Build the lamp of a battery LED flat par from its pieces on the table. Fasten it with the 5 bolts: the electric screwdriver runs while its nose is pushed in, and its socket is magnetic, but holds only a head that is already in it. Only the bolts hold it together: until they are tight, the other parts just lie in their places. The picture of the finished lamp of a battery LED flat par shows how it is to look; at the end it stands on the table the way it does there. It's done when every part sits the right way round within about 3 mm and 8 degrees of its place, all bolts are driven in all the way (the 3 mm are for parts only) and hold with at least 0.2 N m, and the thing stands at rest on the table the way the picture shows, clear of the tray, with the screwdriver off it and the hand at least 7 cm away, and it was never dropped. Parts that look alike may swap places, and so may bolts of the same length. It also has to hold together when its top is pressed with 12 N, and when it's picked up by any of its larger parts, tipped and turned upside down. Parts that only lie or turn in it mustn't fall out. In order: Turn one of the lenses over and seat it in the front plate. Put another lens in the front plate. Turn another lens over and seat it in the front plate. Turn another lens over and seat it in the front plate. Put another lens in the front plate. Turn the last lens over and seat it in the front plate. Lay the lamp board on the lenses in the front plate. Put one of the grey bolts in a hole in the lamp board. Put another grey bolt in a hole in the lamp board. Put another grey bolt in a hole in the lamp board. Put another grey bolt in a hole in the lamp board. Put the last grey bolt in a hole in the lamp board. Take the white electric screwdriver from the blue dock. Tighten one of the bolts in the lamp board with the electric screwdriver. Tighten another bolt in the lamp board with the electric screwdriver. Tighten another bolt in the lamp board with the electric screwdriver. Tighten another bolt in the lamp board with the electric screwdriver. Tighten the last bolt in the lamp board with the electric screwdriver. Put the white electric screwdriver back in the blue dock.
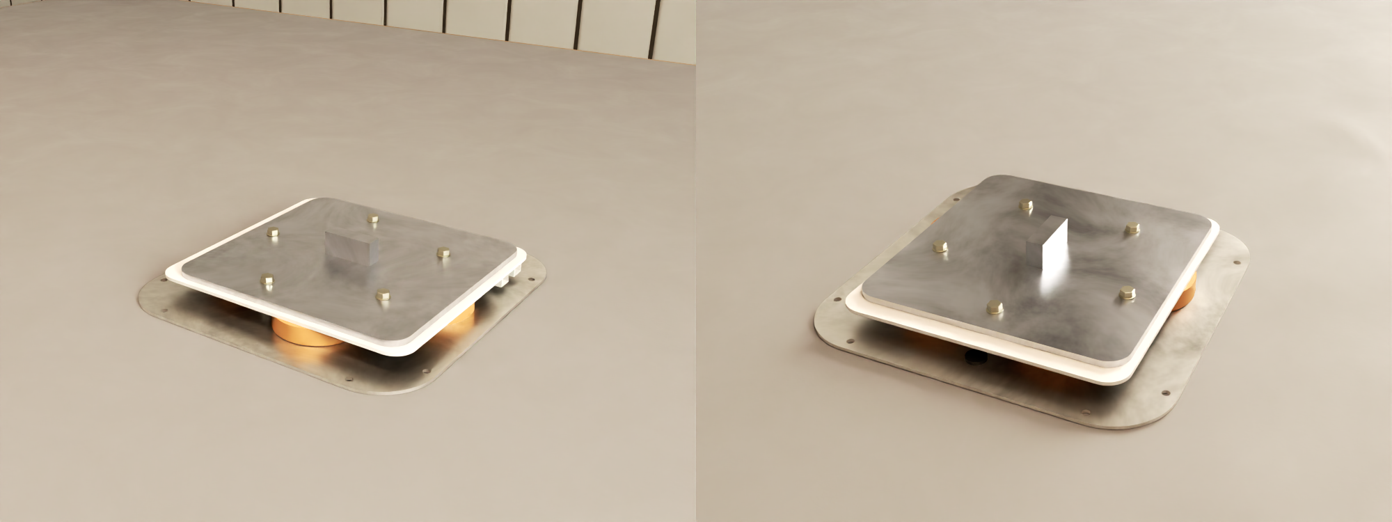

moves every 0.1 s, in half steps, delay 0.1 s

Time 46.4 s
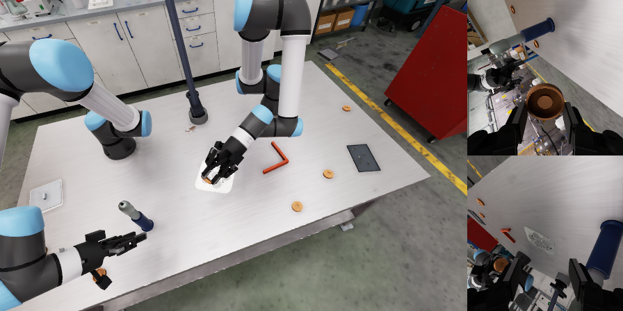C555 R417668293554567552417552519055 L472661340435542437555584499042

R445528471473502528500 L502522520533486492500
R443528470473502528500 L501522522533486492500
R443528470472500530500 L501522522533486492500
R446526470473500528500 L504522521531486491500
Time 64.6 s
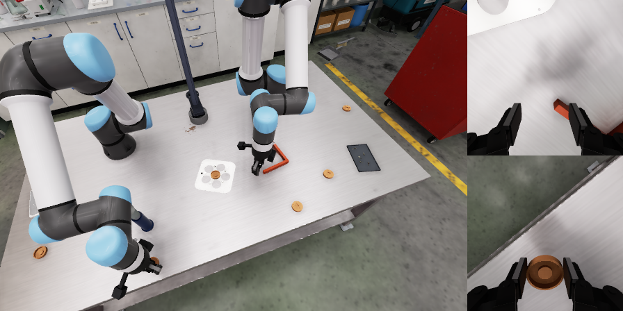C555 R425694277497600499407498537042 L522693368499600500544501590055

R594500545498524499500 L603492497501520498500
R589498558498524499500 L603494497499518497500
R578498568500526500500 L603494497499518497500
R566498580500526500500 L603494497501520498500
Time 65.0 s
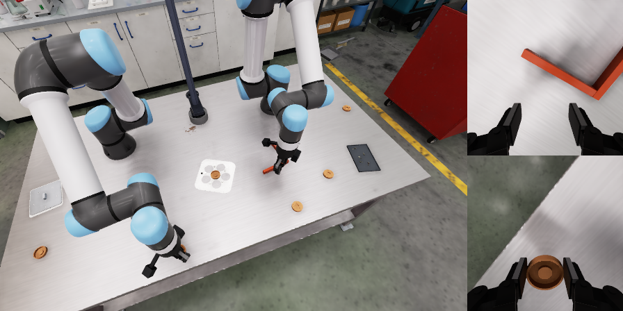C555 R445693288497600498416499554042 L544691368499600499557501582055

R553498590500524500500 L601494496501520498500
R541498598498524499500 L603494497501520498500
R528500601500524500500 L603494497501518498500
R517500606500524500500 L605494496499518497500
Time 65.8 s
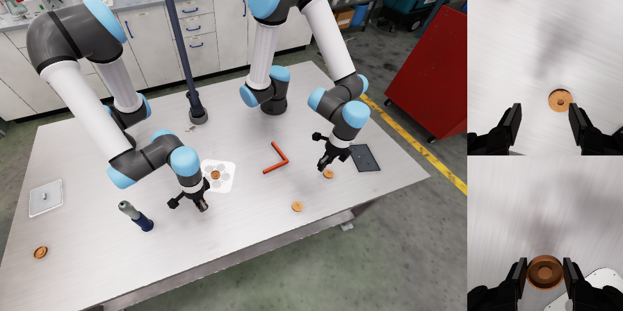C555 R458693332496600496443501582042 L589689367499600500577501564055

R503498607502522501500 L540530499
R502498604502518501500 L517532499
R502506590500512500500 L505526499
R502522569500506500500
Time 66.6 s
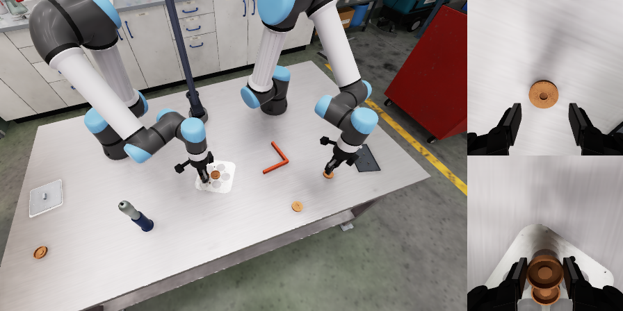C555 R458700364495600497458501591042 L596696367500600500578500563055

hold
hold
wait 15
R502506501502500501500
R502516501503500502500
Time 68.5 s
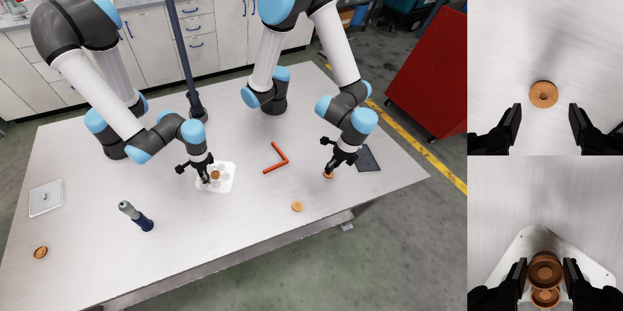C555 R458700363495600497458501591042 L596695367500600500578500563055

R502518501503500502500
R501514498
R500510500
R500506500
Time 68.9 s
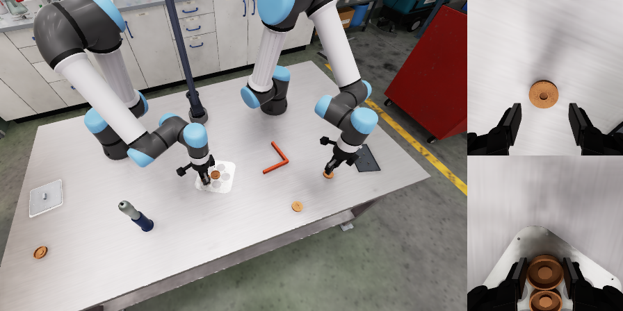C555 R458704363494600499458498591042 L596695367500600500578500563055

hold
R502502501
hold
R503502502
R503502502502500497500
R503504502503500495500
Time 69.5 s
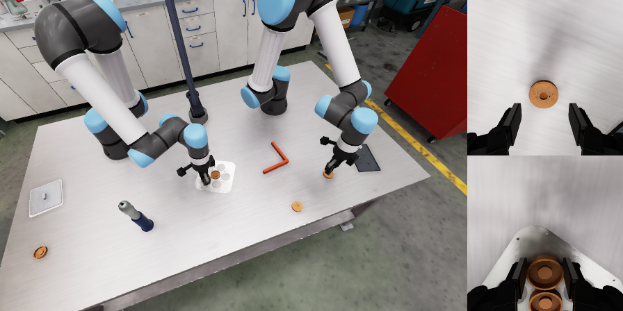C555 R459704364494600499458499591042 L596695367500600500578500563055

R502504501504500493500
R500502500503500495500
R500502500502500497515
R500502500499500497513
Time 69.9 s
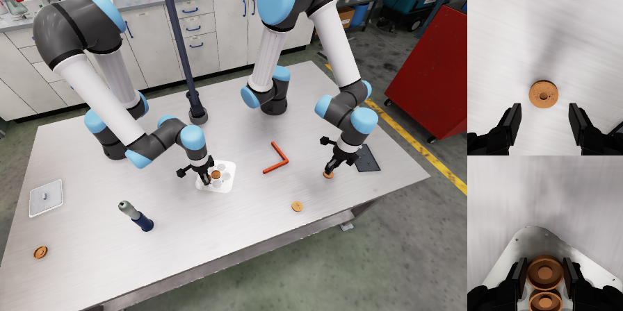C555 R459705364498600501458498591042 L596695367500600500578500563055

hold
hold
hold
hold
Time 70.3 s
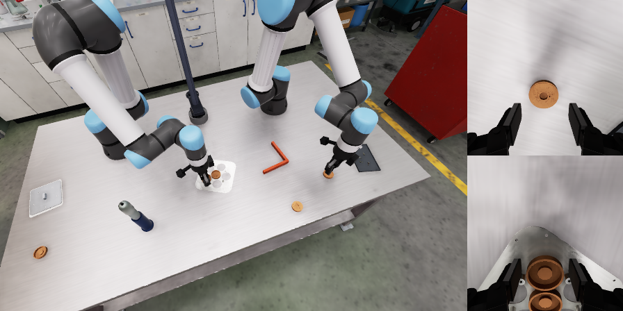C555 R459705364499600501458499591055 L596695367500600500578500563055

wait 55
L498508499
L497518498
L497526501
L497532501
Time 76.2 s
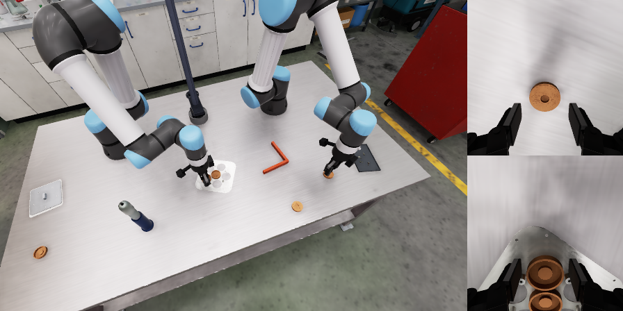C555 R459705364499600501458499591055 L596698367500600500578500563055

L497530501
L500522500
L500512500
L500506500500502500475
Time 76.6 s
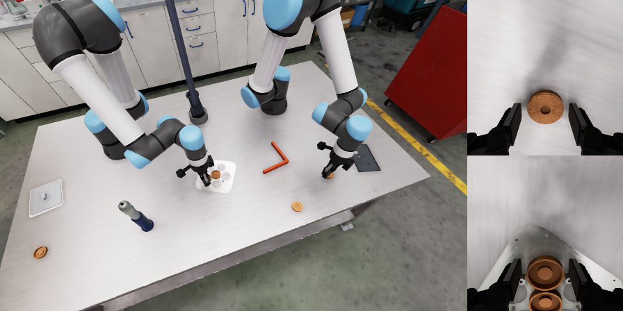C555 R459705364499600501458499591055 L596704367500600500578500563055

hold
hold
hold
L500502500
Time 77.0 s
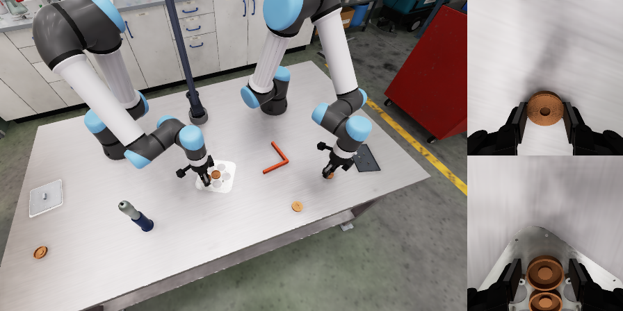C555 R459705364499600501458499591055 L596704367500600500578500562042

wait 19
R500492500 L500494500
R500474500 L498478499
R501454498501498498500 L492456498
R502436492500494496500 L481438493501500503500
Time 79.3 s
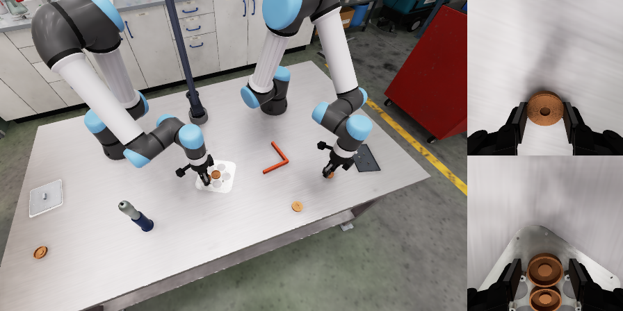C555 R459702364500600501458499591055 L595702367500600500578500562042

R504430486498490492500 L465430488502500508500
R506436483498482485500 L446428481501500517500
R506446483497478482500 L432432477503500525500
R506450483495476478500 L428434475505500531500
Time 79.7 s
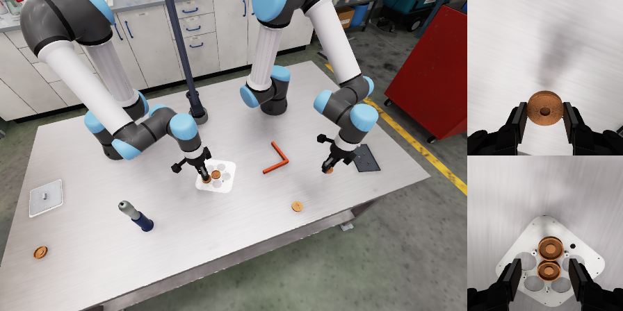C555 R460688361507600500450503587055 L588688364494600500578505562042

R505454484493474477500 L431438475504500535500
R504458486491474476500 L435440477506500536500
R506458487490474478500 L436440478505500538500
R507458485490474478500 L436438475505500538500
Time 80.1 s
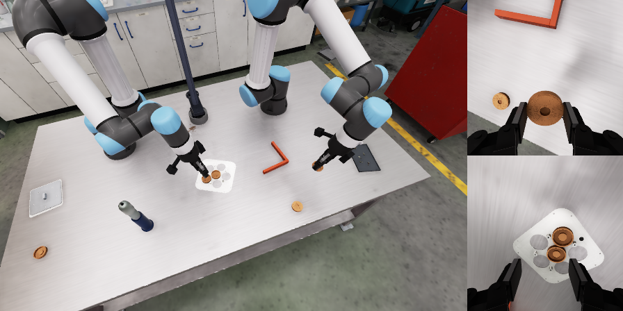C555 R461678358524597498436517575055 L573674359472596503575520563042

R507458485488474477500 L436438475505500538500
R507458485487476476500 L435440477505500538500
R505458484486476477500 L435440477505500538500
R505458484486476477500 L436440475505500538500
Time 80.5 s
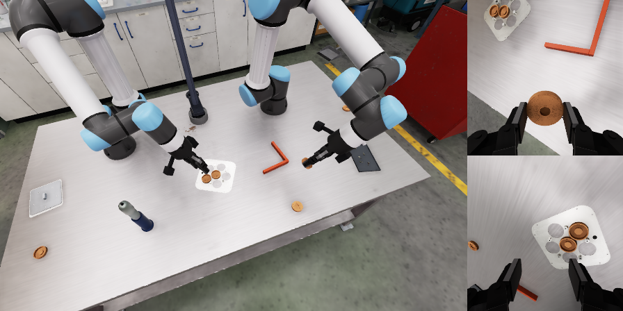C555 R462668355541591496427535559055 L559660354448585505568537563042

R507456485483476478500 L436440475505500538500
R504458486483478478500 L435440477505500538500
R504458486481478477500 L435440477505500538500
R505458484481478477500 L436440475505500538500
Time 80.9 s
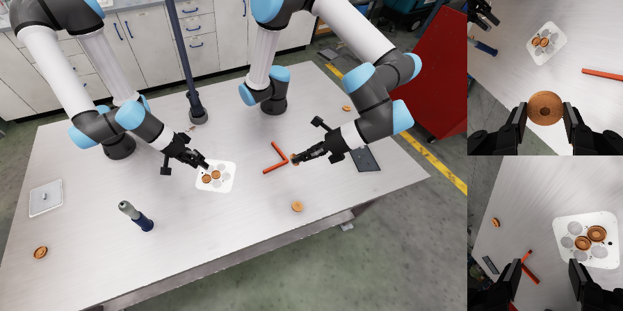C555 R463659352556583494426554540055 L545647349428569508556552565042

R504458486480480479500 L436440475505500538500
R504458486480482479500 L436440475505500538500
R504458486479482478500 L438440474505500538500
R504458486477482477500 L438438474505500538500
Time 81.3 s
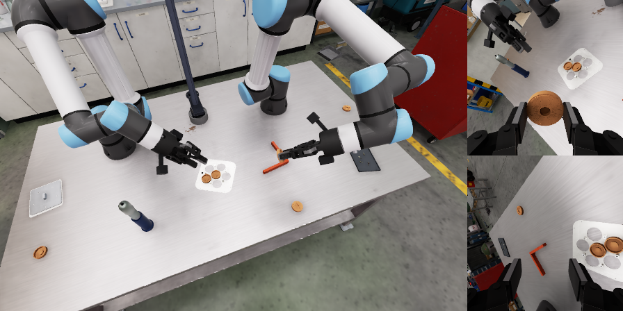C555 R464649348570571492431570519055 L531634343413548509541563566042

R504458486476482478500 L438440474505500538500
R506458487476484478500 L436440475505500538500
R506456487476484478500 L436438475505500538500
R506456487474486477500 L434436474506500536500
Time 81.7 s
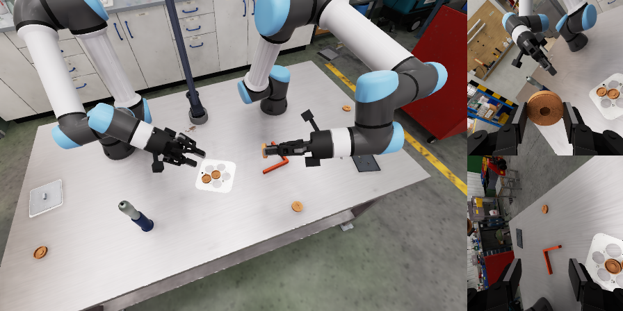C555 R465640346582557490442582496055 L517620338403523510524569568042

R507456485474486477500 L433438476505500531500
R505458484473488479500 L434448481503500523500
R505458484473490479500 L437462488502500515500
R505458484472490476500 L441478492
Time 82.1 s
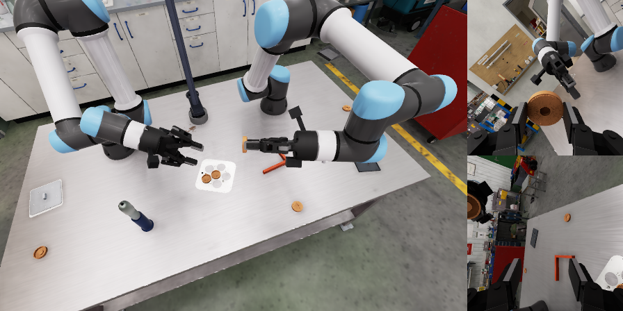C555 R466630343590542489457587474055 L503607333401504511510571570042

R505458484471490478500 L450490498
R502458485471492478500 L460496501
R504454486471494478500 L475500503
R505452484471494478500
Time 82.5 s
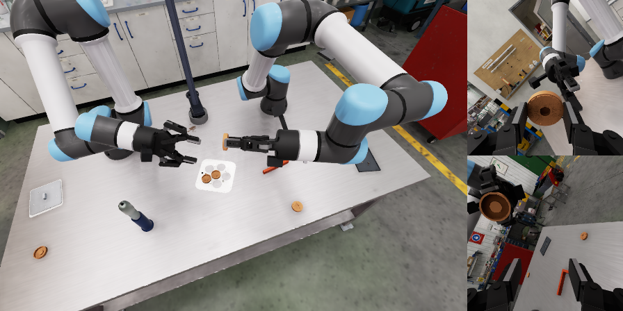C555 R467620339596525488473584453055 L492603332401500511508571570042

R505450484471494478500 L498500499
R505448484473496479500
R513448482478498482500
R526450481485498486500
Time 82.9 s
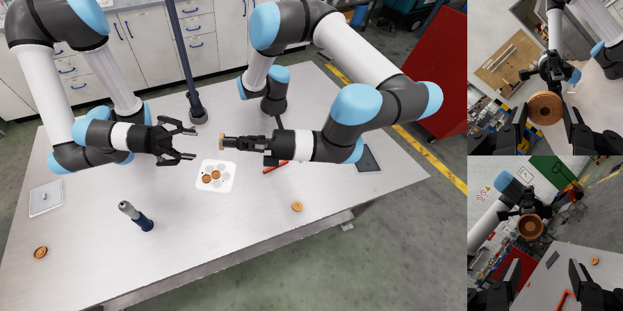C555 R468609336599508488486575435055 L490603333401500511508571570042

R536462482492500490500
R536480487
R527494493499500497500
hold
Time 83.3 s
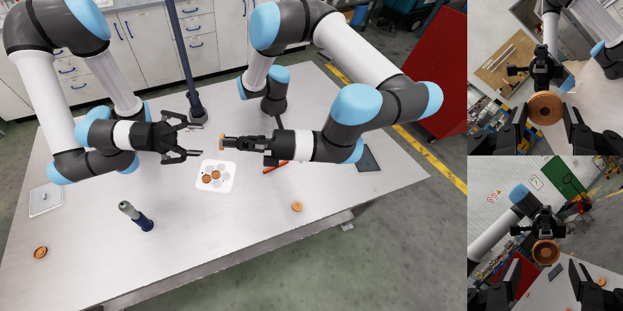C555 R474601333599500488491570429055 L490603333401500511508571570042

hold
hold
hold
hold
hold
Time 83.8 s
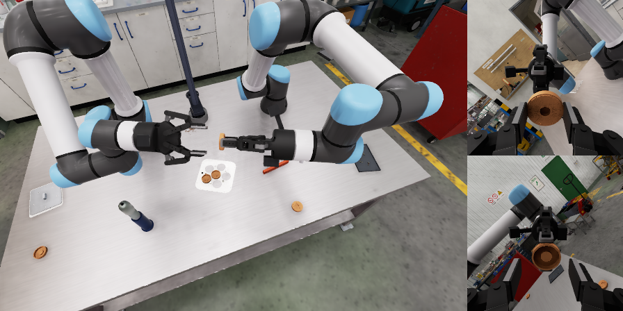C555 R476601333599500488492570429055 L490603333401500511508571570042

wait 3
R507500500
R521500496
R529502494
R532502494
R529500494
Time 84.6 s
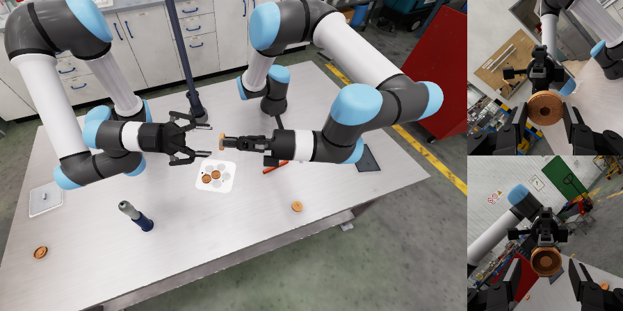C555 R480601332599500488492570429055 L490603333401500511508571570042

R523502497
R515500498
R509500501
R503500502500500500475
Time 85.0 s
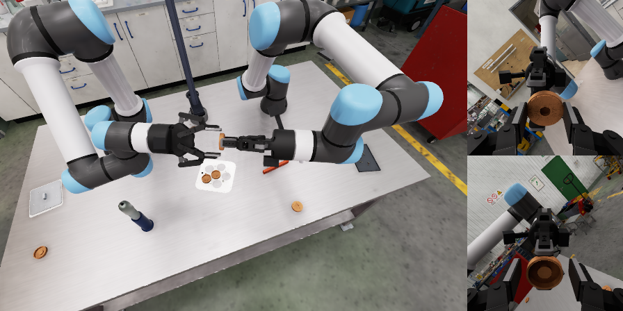C555 R485602331599500488492570429055 L490603333401500511508571570042

R500500500
hold
hold
hold
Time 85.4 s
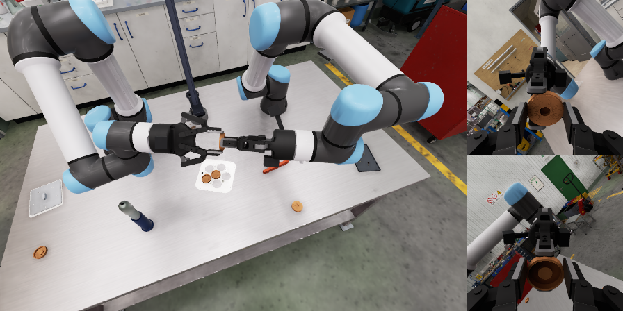C555 R486602331599500488492570429042 L491603333401500511508571570042

hold
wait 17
L498500499500500500515
L498500499500500500513
L499502502
